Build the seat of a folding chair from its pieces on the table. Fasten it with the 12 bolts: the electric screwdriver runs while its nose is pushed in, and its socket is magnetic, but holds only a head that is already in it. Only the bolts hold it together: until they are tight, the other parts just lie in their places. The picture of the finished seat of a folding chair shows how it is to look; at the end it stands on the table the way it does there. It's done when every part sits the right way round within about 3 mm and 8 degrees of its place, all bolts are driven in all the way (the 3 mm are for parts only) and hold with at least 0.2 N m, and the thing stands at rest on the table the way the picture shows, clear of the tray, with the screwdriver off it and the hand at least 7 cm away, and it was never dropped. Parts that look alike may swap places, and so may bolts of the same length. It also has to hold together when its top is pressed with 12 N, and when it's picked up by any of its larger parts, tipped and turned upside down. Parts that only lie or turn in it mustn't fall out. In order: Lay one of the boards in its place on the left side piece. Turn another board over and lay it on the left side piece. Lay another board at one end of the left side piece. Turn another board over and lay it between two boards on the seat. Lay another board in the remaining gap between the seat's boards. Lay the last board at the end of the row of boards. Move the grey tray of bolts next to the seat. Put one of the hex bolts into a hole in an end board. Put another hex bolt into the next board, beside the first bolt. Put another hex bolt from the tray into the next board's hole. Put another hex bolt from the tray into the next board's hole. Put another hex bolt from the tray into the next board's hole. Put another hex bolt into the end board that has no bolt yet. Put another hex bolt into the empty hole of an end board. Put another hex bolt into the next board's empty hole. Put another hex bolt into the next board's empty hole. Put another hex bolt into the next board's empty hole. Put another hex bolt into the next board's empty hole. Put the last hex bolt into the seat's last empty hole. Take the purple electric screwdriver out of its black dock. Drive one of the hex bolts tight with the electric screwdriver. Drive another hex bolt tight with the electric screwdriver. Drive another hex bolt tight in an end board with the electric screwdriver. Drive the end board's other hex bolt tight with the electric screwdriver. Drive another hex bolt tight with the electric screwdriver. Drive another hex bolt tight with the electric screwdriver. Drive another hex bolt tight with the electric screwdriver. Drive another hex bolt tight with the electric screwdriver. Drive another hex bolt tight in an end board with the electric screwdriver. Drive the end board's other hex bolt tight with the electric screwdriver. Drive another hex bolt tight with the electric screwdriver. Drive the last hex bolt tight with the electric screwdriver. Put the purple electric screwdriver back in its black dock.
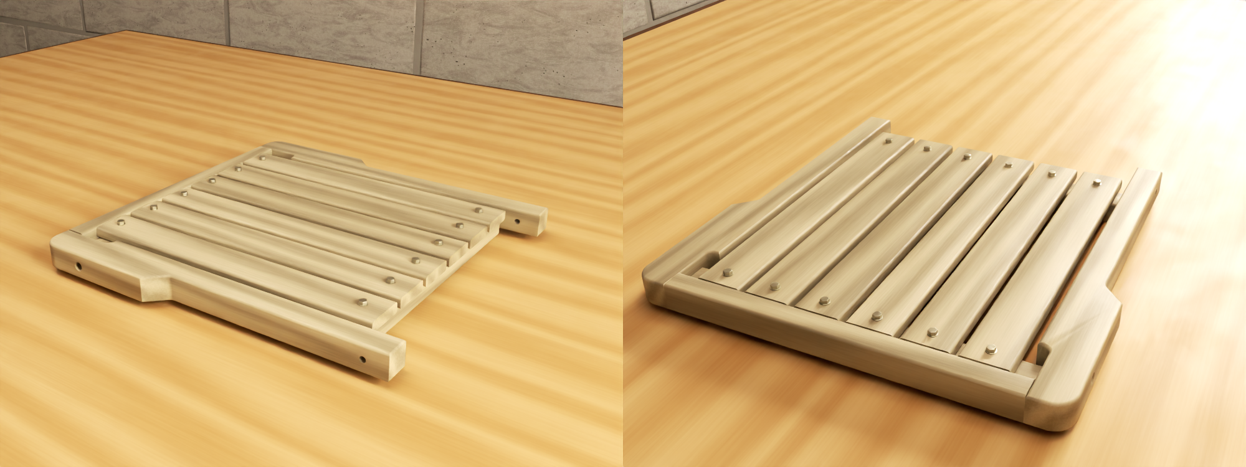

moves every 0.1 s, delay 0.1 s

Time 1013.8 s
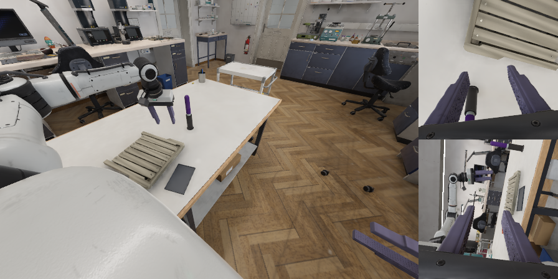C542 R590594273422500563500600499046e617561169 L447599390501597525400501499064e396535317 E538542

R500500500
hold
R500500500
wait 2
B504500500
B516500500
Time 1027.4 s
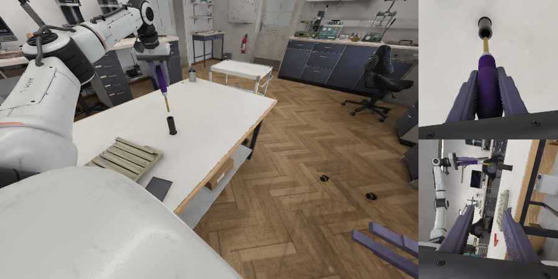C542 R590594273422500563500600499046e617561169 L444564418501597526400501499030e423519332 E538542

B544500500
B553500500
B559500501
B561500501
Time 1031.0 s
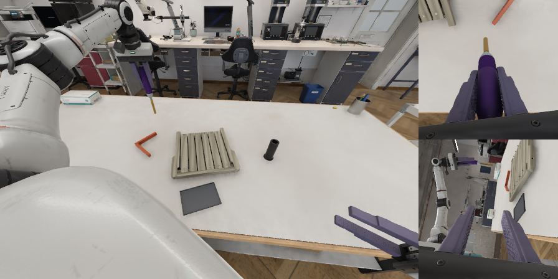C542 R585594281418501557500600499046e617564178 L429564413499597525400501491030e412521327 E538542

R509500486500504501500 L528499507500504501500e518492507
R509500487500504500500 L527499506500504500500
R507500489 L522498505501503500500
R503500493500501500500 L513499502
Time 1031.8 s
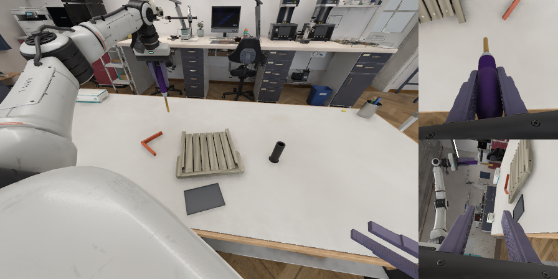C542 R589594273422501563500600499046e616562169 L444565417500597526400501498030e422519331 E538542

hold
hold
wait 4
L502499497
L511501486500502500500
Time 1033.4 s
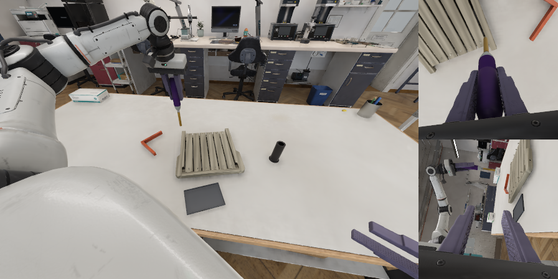C542 R589594273422501563500600499046e616562169 L467568388504596527401500516030e408523325 E538542

L529505460499507500500
L530505460499506499500
L530505460499506499500e505494502
L530505460499507500500
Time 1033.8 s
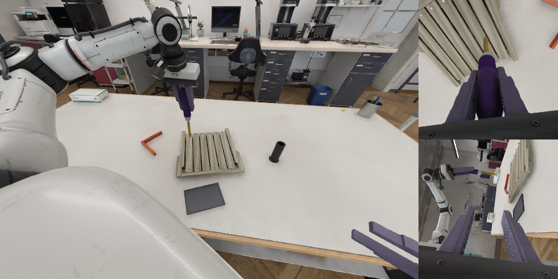C542 R589594273422501563500600499046e616562169 L480571371507596526403501525030e408524325 E538542

L530504461500507500500
L527505464500506500500
L523504468499506500500
L518503475499505500500
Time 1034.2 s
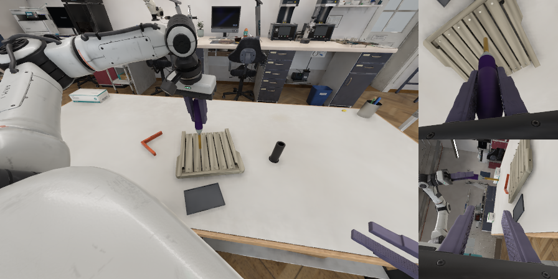C542 R589594273422501563500600499046e616562169 L492574355509596525406500535030e412521327 E538542

L513502483499503499500
L508501489500502499500
L505500493500501500500
L503500496e503495500
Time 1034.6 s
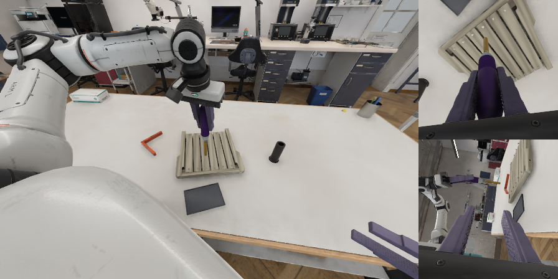C542 R589594273422501563500600499046e616562169 L497575348511596525408501539030e416520328 E538542

L502500497
L501499498500501500500
hold
L500499500
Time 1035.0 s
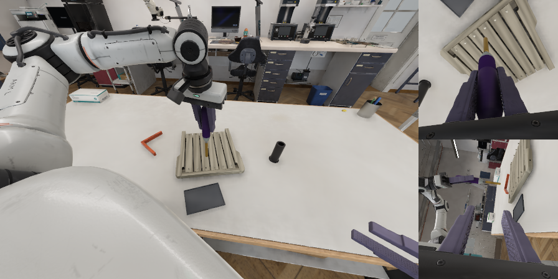C542 R589594273422501563500600499046e616562169 L498575347511596524408500540030e417518329 E538542

hold
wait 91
R500499505502501499500
R499497515504503498500
R498494526507505497500e501503513
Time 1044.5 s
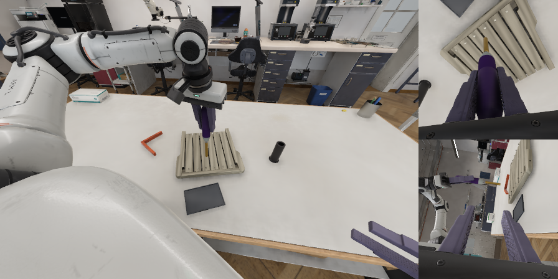C542 R589594274422500563500600500046e616562169 L498575347511596524408500540030e417518329 E538542

R496491537510506496500
R495489547512509495500e502506524
R493488555513511493500e502505528
R491485562514513491500e501505533
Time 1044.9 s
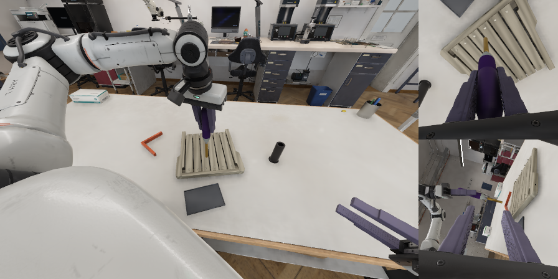C542 R588591290429495570507599514046e617565177 L498576347511596524408500540030e417519329 E538542

R487484567513514489500e499505537
R483485570511514487500e497504541
R477486570510514485500e495501545
R471489568507514482500e492497547
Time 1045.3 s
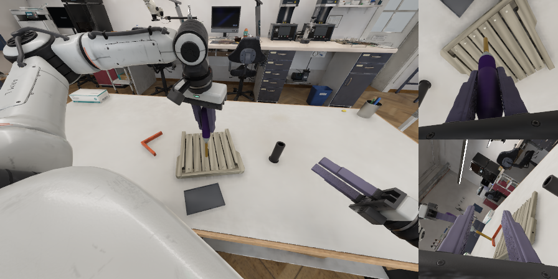C542 R582584319441490580526592530046e616567194 L498575347511596524408500540030e417519329 E538542

R464493563504512480500e489494547
R458498556501510478500e487491548
R452504549498507475500
R447508539496504473500
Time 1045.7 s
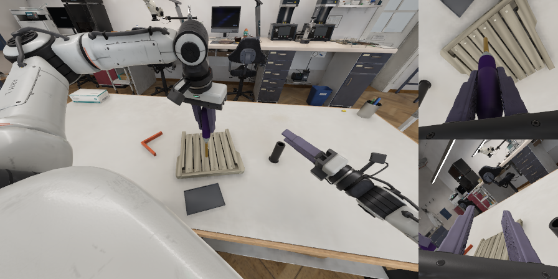C542 R566581346454499589556577530046e611564216 L498576347511596524408500540030e417519329 E538542

R446512529494502472500e479484543
R446516519493499471500e478481540
R448519509492495471500e476481535
R453519501492494473500e476482530
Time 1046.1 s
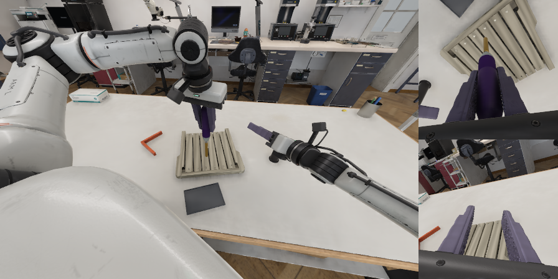C542 R542585360461524589584549524046e602557235 L498575347511596524408500540030e417518329 E538542

R459519495493493475500e478483526
R466517492493492477500e480485521
R473514490494492480500
R480511490495494484500e486489513
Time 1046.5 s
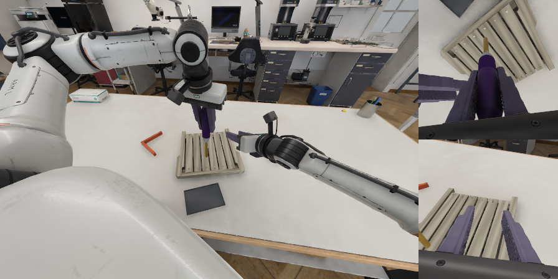C542 R524594359466548581594516530046e592552246 L498576347511596524408500540030e417519328 E538542

R486509492496496489500
R492504496498497494500
R497501498
hold
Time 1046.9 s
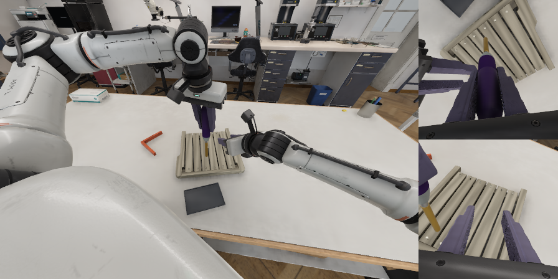C542 R517597356470558576593501537046e587547251 L498575347511596524408500540030e417518328 E538542

hold
hold
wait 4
R500502501500500500493 L500501500
R498512503 L500510501499500500500
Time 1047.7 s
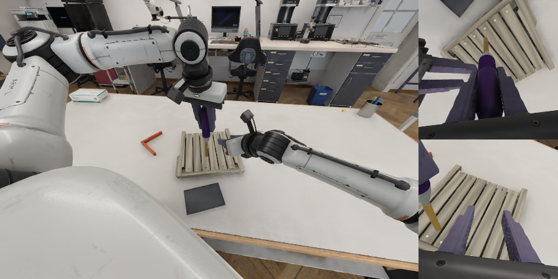C542 R517597356469558576593501537046e587547251 L498575347511596524408500540030e417518329 E538542

R497523506 L501519502
R496533509 L501520503499500500500
R496538510 L501516501
R496539509500500500493 L500511501499500500500
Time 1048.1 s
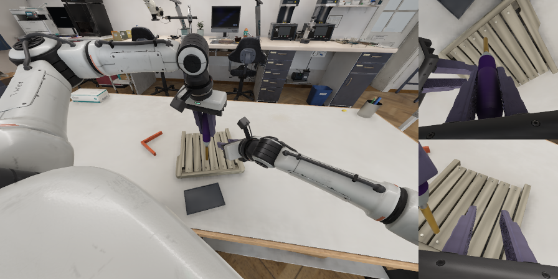C542 R516606358469558575593501537039e584552252 L498582347511597523408501540030e417521329 E538542

R496535508 L500507500
R497526507500500500493 L500504500
R498518505 L500503500
R499512502500500500493
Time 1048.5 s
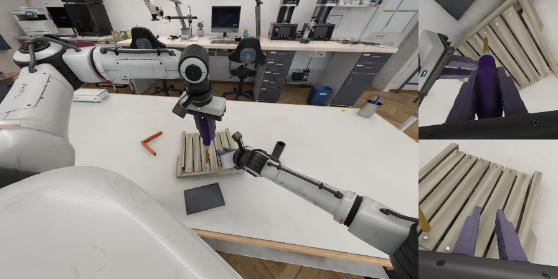C542 R514621362469558575593501537025e576560254 L499586348511597522408501540030e417522330 E538542

R499507501
R500505501500500500493
R500504501
R500502500500500500496
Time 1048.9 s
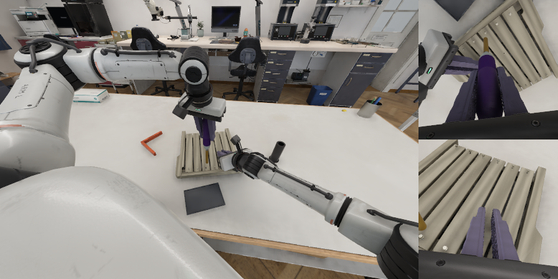C542 R514625363469558575593501537011e574562254 L499587348511597522408501540030e417522330 E538542

R500500500
R500499500500500500497
hold
hold
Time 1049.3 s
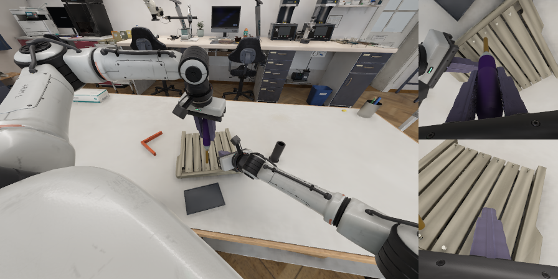C542 R514626363469558575593501537000e574562254 L499586348511597522408501540030e417522330 E538542

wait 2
R500500500
R500504500
R500507500
R500507500
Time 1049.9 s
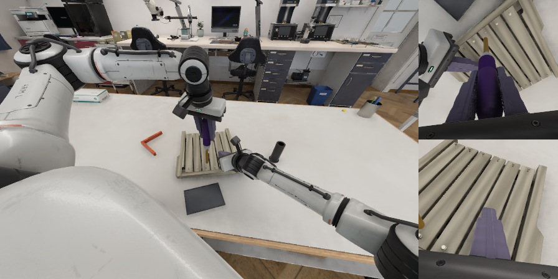C542 R514626363469558575593501538000e574563254 L499586348511597522408501540030e417522330 E538542

R501508499
R502508499499501499500
R502507499
hold
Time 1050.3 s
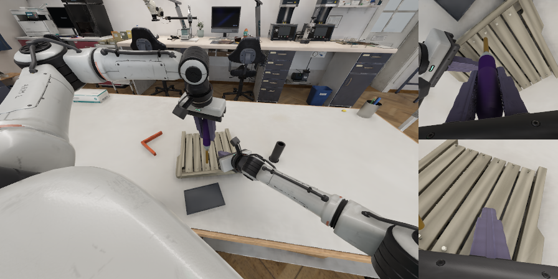C542 R514627364469557576593501537000e573564254 L499586348511597522408501540030e417523330 E538542

hold
hold
hold
Re498496502
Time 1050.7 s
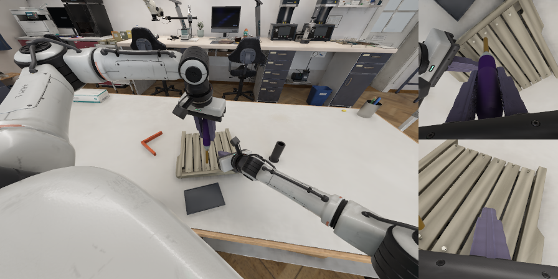C542 R513627364469557576593501537000e573564254 L499586348511597522408501540030e417523330 E538542

hold
hold
hold
hold
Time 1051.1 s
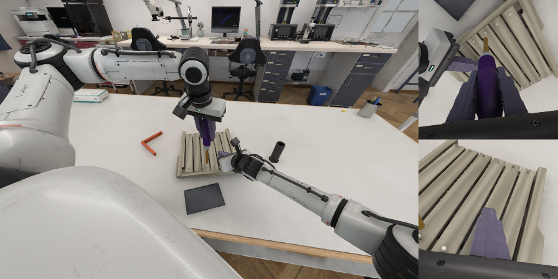C542 R513627364469557576593501537000e573563254 L499587348511597522408501540030e417523330 E538542

hold
hold
hold
hold
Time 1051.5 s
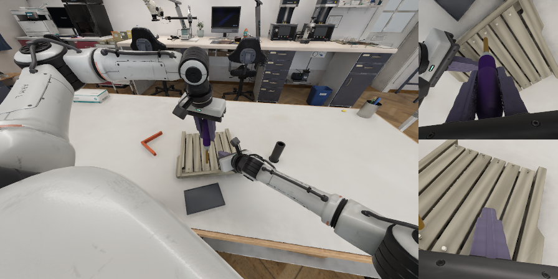C542 R513627364469557576593501537000e573563254 L499587348511597522408501540030e417523330 E538542

hold
hold
hold
R502508499
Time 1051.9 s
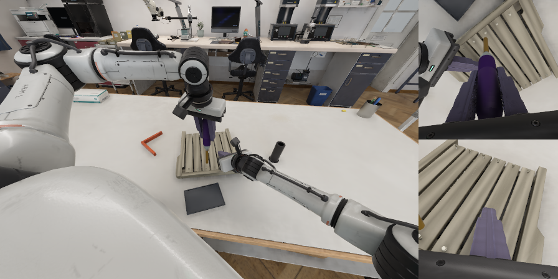C542 R514627364469557576593501537000e573563254 L499587348511597522408501540030e417523330 E538542

hold
hold
hold
hold
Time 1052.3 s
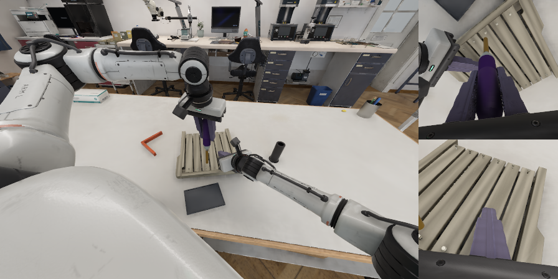C542 R514627364469557576593501537000e573563254 L499587348511597522408501540030e417523330 E538542

hold
hold
hold
hold
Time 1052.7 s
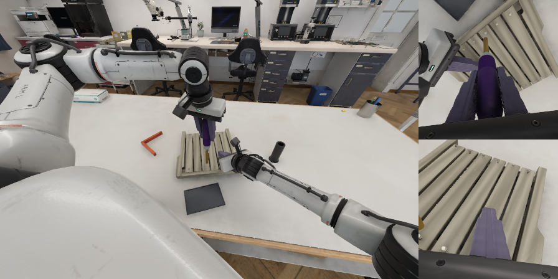C542 R514627364469557576593501537000e573563254 L499587348511597522408501540030e417523330 E538542

hold
hold
hold
hold
